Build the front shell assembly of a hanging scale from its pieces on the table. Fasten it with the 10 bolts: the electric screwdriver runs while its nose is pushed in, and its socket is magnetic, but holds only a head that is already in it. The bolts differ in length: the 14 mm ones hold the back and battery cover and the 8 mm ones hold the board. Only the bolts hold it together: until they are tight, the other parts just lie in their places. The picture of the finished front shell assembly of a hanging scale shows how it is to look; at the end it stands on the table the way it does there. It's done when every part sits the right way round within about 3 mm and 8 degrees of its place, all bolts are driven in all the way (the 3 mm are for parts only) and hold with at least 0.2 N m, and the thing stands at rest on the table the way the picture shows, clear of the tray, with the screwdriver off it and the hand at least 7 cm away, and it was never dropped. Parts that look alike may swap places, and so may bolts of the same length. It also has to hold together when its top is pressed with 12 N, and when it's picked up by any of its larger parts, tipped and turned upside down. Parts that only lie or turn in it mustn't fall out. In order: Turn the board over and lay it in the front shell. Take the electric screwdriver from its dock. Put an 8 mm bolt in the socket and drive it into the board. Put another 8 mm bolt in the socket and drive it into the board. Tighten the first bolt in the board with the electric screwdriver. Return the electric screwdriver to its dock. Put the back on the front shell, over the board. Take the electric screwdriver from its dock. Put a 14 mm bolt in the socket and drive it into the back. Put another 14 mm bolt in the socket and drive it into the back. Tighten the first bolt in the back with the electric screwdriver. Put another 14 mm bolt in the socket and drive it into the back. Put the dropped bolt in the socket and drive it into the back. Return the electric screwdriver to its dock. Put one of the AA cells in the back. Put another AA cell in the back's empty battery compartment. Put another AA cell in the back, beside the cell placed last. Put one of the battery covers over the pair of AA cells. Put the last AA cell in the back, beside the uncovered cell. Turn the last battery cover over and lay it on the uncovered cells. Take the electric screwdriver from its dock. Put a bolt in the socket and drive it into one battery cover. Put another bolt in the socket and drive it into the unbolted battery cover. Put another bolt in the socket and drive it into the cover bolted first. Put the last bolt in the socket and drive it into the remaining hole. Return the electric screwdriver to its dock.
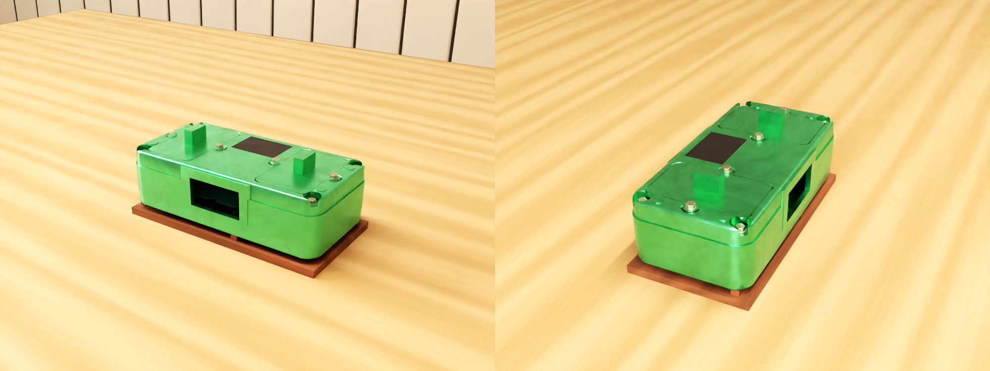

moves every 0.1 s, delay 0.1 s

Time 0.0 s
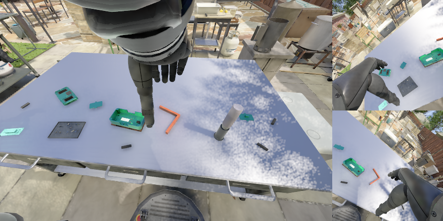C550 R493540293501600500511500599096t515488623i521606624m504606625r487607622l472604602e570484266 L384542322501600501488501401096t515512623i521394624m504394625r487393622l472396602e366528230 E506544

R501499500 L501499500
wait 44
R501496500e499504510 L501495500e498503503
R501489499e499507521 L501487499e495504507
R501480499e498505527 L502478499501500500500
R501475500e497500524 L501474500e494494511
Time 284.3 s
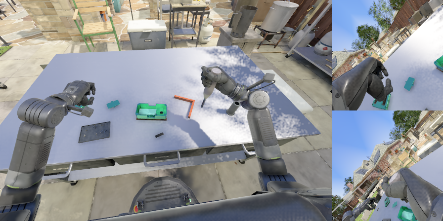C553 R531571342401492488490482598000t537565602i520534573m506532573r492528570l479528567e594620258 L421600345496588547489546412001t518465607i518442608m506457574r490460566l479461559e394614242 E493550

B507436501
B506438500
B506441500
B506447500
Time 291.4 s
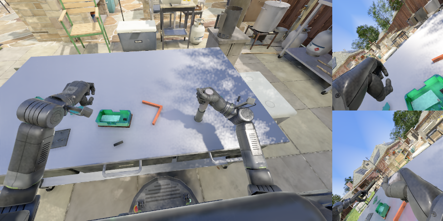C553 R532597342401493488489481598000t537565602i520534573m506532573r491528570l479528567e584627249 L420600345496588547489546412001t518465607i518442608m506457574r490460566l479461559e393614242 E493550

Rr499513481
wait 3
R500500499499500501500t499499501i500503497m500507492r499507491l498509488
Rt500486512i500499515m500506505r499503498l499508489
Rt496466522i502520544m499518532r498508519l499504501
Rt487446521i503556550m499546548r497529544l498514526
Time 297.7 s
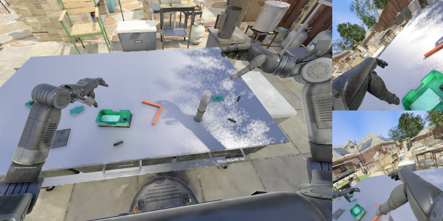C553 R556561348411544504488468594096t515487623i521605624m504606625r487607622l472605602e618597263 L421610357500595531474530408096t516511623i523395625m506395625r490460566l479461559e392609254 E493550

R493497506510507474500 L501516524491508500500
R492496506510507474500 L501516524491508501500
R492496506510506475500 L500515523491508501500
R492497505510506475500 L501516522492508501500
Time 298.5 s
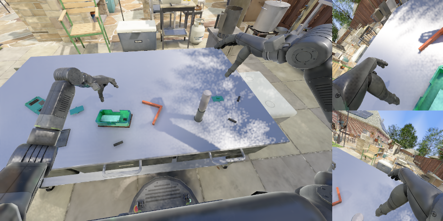C553 R552563355464587534477456587096t515487623i521605624m504606625r487607622l472605602e625576272 L422624374501600506454506411096t516511623i523395625m506395625r490460566l479461559e399599275 E493550

R493524505508505480500 L501507509496504501500
R495522503507504483500 L502505507497503501500
R496517501505503488500 L501503505
R497510500503502493500 L500502503499501500500
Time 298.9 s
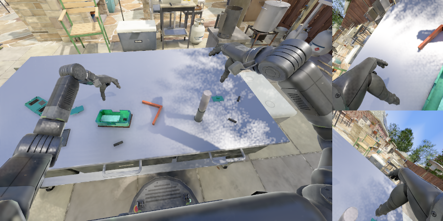C553 R551572357488589544471454584096t515487623i521605624m504606625r487607622l472605602e621578277 L423627377501600501450501414096t516511623i523395625m506395625r490460566l479461559e403595282 E493550

hold
hold
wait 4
R499499499
B500504500
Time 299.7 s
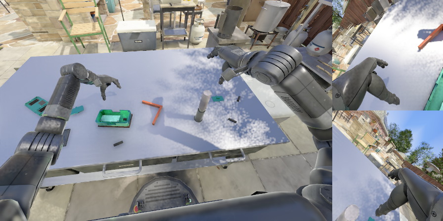C553 R551575358495588546469454583096t515487623i521605624m504606625r487607622l472605602e620580278 L423628378501600500449500414096t516511623i523395625m506395625r490460566l479461559e404594283 E493550

B500512500
B500521500
B500530500
B500538500
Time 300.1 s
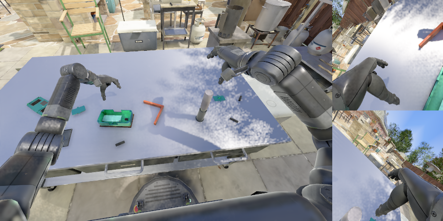C553 R550575358494588546470454583096t515487623i521605624m504606625r487607622l472605602e618580278 L422627378500600500449500414096t516511623i523395625m506395625r490460566l479461559e402594283 E493550

R499499499500500499500 B500547500
R499499499 B501553500
L500499499 B501559500
B500564500
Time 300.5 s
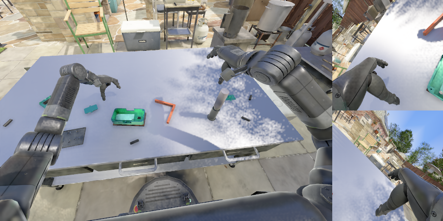C553 R550575358495588547469454583096t515487623i521605624m504606625r487607622l472605602e619580278 L422628378501600500449500414096t516511623i523395625m506395625r490460566l479461559e403594283 E493550

B500567500
B500570500
B501571500
B501571500
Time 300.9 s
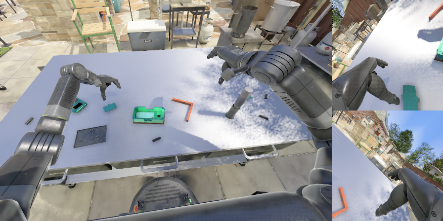C553 R550575358495588546469454583096t515487623i521605624m504606625r487607622l472605602e616580277 L423628378501600500449500414096t516511623i523395625m506395625r490460566l479461559e400595283 E493550

B501569500
B500567499
B500563499
B500559500
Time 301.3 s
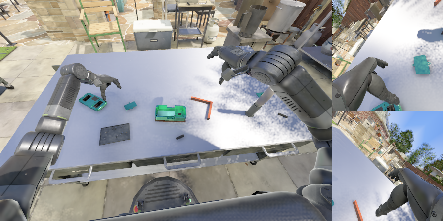C553 R551575358495588546469455584096t515487623i521605624m504606625r487607622l472605602e621580278 L423628378501600500449500414096t516511623i523395625m506395625r490460566l479461559e405595283 E493550

B500552501
B500545500
B500537500
B500529500
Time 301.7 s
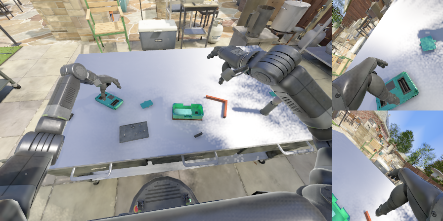C553 R551575358495588546469455583096t515487623i521605624m504606625r487607622l472605602e621580278 L423628378501600500449500414096t516511623i523395625m506395625r490460566l479461559e405595283 E493550

B500520500
B500511500
hold
hold
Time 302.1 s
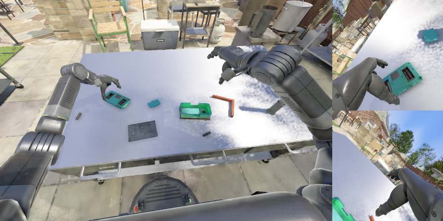C553 R551575358495588546469454583096t515487623i521605624m504606625r487607622l472605602e621580278 L424628378501600500449501414096t516511623i523395625m506395625r490460566l479461559e405595283 E493550

hold
hold
hold
hold
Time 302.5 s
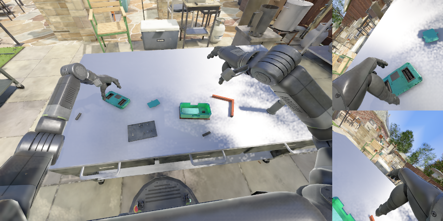C553 R550575358495588546469454583096t515487623i521605624m504606625r487607622l472605602e620580278 L423628378501600500449500414096t516511623i523395625m506395625r490460566l479461559e404595283 E493550

hold
hold
hold
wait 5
R500503499
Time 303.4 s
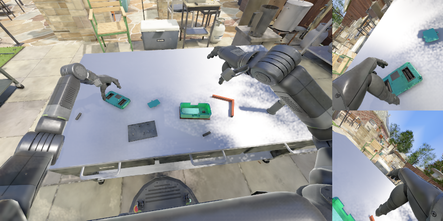C553 R550575358495588546469454583096t515487623i521605624m504606625r487607622l472605602e620580278 L423628378501600500449500414096t516511623i523395625m506395625r490460566l479461559e404595283 E493550

R500509499
R500522499
R501536499
R501545500
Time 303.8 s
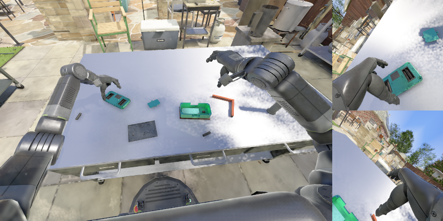C553 R551581358495588546469454583096t515487623i521605624m504606625r487607622l472605602e621581276 L423628378501600500449500414096t516511623i523395625m506395625r490460566l479461559e404595283 E493550

R501548501
R500539501
R500527500
R501513499
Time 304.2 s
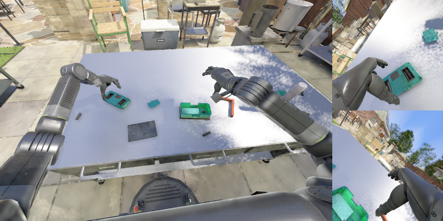C553 R551599358495588546469454583096t515487623i521605624m504606625r487607622l472605602e621587269 L423628378501600500449500414096t516511623i523395625m506395625r490460566l479461559e404595283 E493550

hold
R500500499
hold
hold
hold
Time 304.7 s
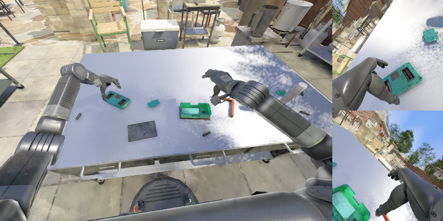C553 R551601358495588546469454584096t515487623i521605624m504606625r487607622l472605602e621589267 L423628378501600500449500414096t516511623i523395625m506395625r490460566l479461559e404595283 E493550

E501499
E515495
E542486
E573476
E594469
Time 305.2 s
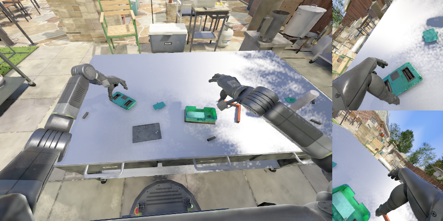C552 R563602353499588547477454586096t515487623i521605624m504606625r487607622l472605602e624589256 L437628384501600500441500419096t516511623i523395625m506395625r490460566l479461559e409595291 E498548

E596468
E577474
hold
hold
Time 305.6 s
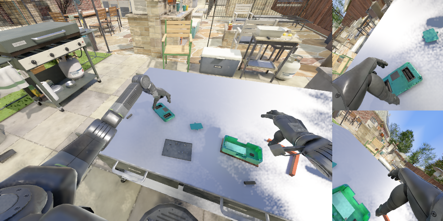C544 R603604320516588544510454588096t515487623i521605624m504606625r487607622l472605602e625592207 L497631395501600500416500446096t516511623i523395625m506395625r490460566l479461559e437598318 E519541

hold
hold
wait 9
L499500499
L500504499
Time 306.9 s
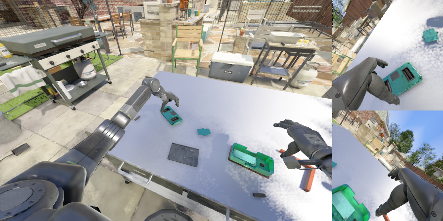C543 R607604315518588543514454588096t515487623i521605624m504606625r487607622l472605602e623592201 L504631395501600500414500450096t516511623i523395625m506395625r490460566l479461559e441598320 E522540

L501511499
L502520499500499500500
L503526500500498500500
L502525500
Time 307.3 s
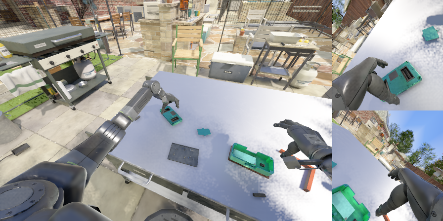C543 R607604315518588543514454588096t515487623i521605624m504606625r487607622l472605602e623592202 L504634394501600499414500449096t516511623i523395625m506395625r490460566l479461559e442599320 E522540

L501520499
L500515499
L499511499
L499506500
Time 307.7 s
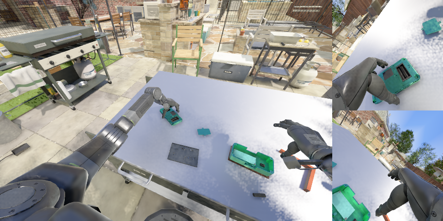C543 R607604315518588543514454588096t515487623i521605624m504606625r487607622l472605602e623592201 L505645394501600499415500448096t516511623i523395625m506395625r490460566l479461559e444602318 E522540

hold
hold
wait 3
Lt499492501i500506501m500505500
Lt499491501i500507501m500506500
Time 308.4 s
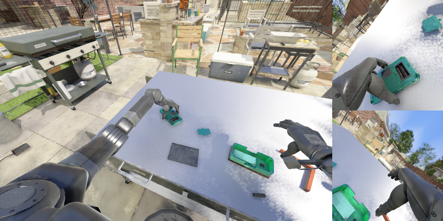C543 R607604315518588543514454588096t515487623i521605624m504606625r487607622l472605602e623592201 L505646395501600499415500448096t516511623i523395625m506395625r490460566l479461559e444602318 E522540

Lt500492501i500506500m500506500
Lt500494500i501504500m500506500
Lt500499500i501504500m500506500
Li500505500m500506500
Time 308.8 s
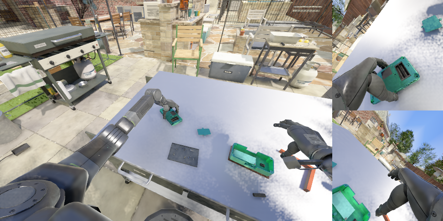C543 R607604315518588543514454588096t515487623i521605624m504606625r487607622l472605602e623592202 L505646395501600499415500448086t515503624i523403625m506401625r490460566l479461559e444602318 E522540

Lt500494500i500501500m500501500
Lt501476501i499508501m500508500r500500498l500499499
Lt502459497i499515501m500515499r500500497l501500497
Lt503453494i499522501m500522498l501500497
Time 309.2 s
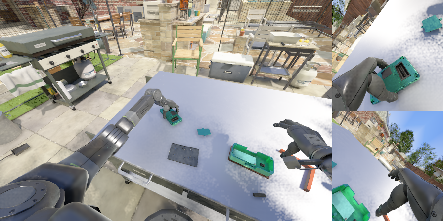C543 R607604315518588543514454588096t515487623i521605624m504606625r487607622l472605602e623592201 L505646395501600499415500448082t515501624i524405625m506405625r490460565l479461559e444602318 E522540

Lt502455494i499523501r500500497l501500497
Lt502455493i499524500m500523497r500500497
Ll500500498
Lr500499497l500500498
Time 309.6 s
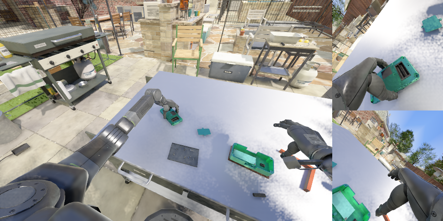C543 R607604315518588543514454588096t515487623i521605624m504606625r487607622l472605602e623592202 L505646395501600499415500448079t515499625i524405625m507405625r490460561l479461555e444602318 E522540

Lm499523498l500500498
Lr500499497l500499498
Ll500499498
Li498523500r500499498
L499498499l500499499
L499494500r500499499
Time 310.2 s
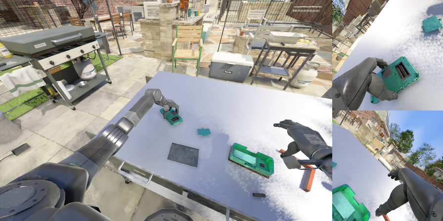C543 R607604315518588543514454588096t515487623i521605624m504606625r487607622l472605602e623592202 L505646395501600499415500448079t515499624i524405625m506405625r490459557l479460552e444602318 E522540

L499487500t503455493r500499499l500499499
L500475500
R499498498 L500466498
L506465491500498500500
